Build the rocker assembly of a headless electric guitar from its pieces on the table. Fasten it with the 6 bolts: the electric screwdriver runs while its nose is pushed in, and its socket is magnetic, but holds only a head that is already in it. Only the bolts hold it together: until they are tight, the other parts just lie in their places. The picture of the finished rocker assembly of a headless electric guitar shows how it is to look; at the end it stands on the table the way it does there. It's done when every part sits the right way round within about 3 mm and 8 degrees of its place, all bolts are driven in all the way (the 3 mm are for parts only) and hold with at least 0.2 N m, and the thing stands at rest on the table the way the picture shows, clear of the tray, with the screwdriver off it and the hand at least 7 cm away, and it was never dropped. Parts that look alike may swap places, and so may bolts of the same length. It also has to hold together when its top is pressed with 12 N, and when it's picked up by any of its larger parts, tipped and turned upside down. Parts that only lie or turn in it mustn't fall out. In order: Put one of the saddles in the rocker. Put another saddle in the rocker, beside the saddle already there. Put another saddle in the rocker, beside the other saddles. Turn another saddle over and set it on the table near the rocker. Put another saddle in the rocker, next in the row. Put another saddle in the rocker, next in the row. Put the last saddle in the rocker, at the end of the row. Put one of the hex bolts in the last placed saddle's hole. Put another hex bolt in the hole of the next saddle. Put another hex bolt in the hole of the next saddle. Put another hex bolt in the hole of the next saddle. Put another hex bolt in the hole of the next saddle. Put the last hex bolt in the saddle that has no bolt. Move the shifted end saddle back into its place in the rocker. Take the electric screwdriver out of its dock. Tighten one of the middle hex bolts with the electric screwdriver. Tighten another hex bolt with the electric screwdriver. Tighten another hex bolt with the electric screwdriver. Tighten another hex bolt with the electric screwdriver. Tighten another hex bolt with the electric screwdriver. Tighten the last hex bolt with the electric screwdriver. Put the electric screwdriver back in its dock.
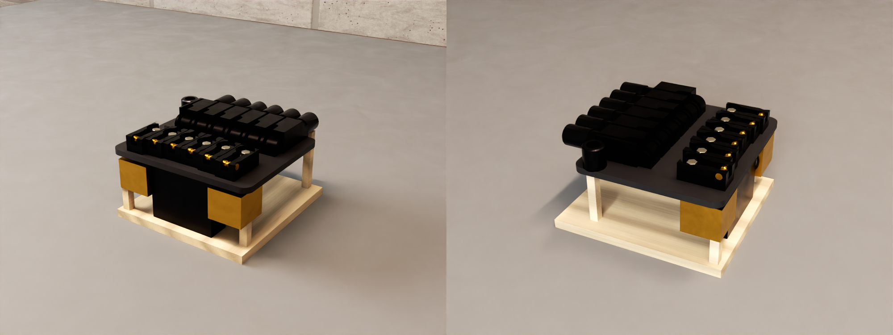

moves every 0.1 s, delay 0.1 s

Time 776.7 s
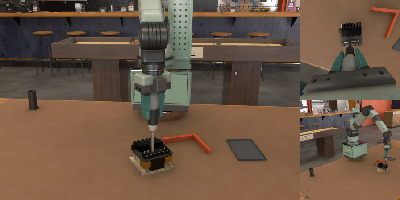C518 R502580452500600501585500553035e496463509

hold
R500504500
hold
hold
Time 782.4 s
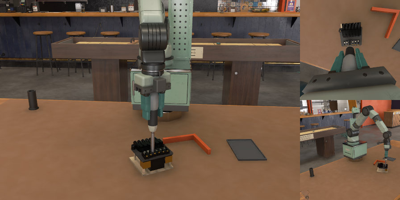C518 R502580452500600500585500553035e496463509

R500495500
R500490500
R498487499
R493488497
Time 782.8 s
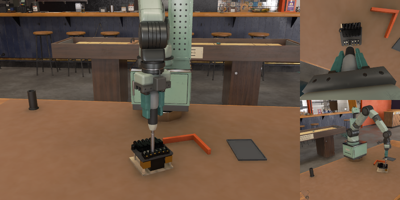C518 R502578452500600500585500553035e496461510

R490494497
R491500497
R495502498
R498502499
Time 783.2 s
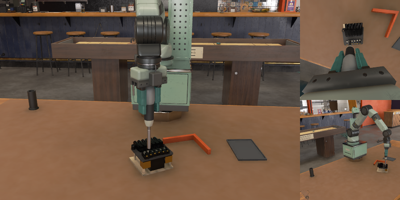C518 R498576451500600500585500553035e494462510

hold
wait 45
R500500500
R500501500
R500502500
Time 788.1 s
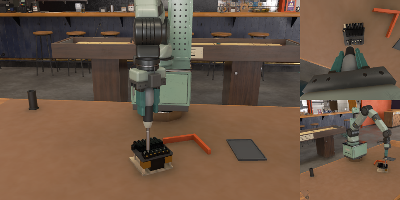C518 R498577451500600500585500553035e494462510

R501503500
R501503500
hold
R502502500
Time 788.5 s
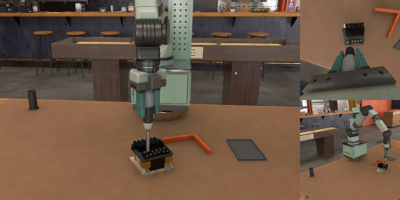C518 R498578451499600500585500553035e494462510

R503502500
hold
hold
hold
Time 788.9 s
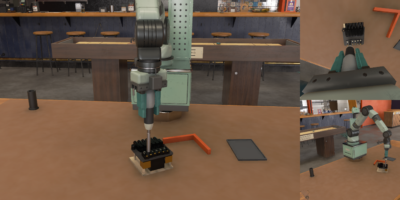C518 R499578451499600500585501553035e495463509

R500499500
hold
R499499500
hold
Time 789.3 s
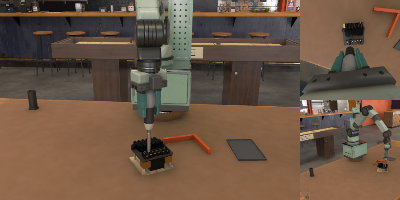C518 R499578451499600500585500553035e495463509

R499500500
hold
hold
hold
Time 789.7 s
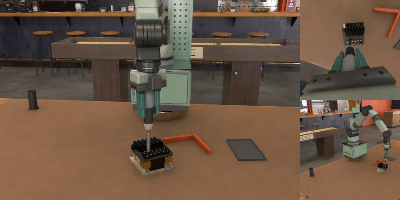C518 R498578451500600500585500553035e494463509

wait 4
R500500500
R501502500
R501503500
R501504500
hold
R500503500
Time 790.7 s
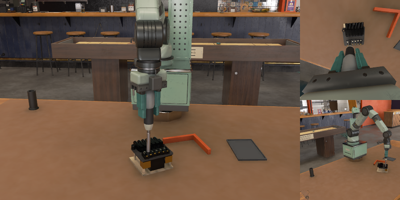C518 R499579451499600500585500553035e495463509

R500503500
R500504501
hold
hold
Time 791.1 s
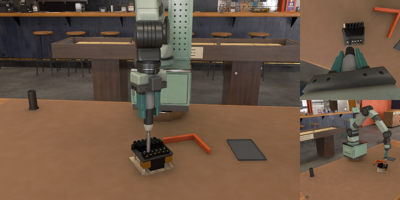C518 R498579451499600500585500553035e495463509

R500504500
hold
hold
hold
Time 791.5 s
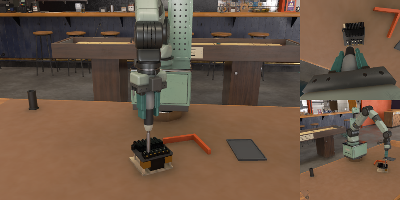C518 R498579451500600500585500553035e495463509

hold
R501504501
hold
R501504500
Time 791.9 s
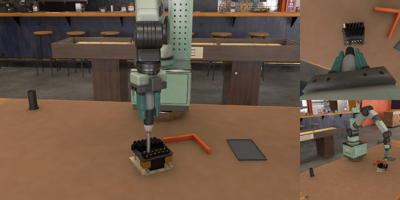C518 R498579451499600500585501553035e495463509

R500504500
hold
hold
hold
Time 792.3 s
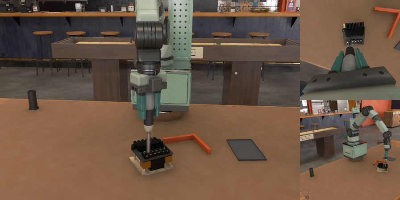C518 R498579451499600500585500553035e495463509

R500505501
hold
hold
hold
